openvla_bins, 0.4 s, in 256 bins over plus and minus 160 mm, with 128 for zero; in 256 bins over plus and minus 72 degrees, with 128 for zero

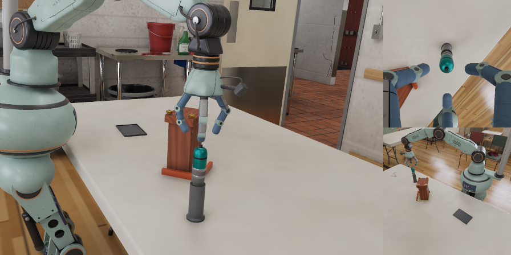R 22 10 866, -6 95 30, -87 10 -49, 66, tips 0 -41 143, 36 21 143, -35 21 143. Base. Camera 494, 6 -95 -29

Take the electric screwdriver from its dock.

127 165 140 128 128 129 118 128 128 128 128 128 128 128 128 128 128 128 128
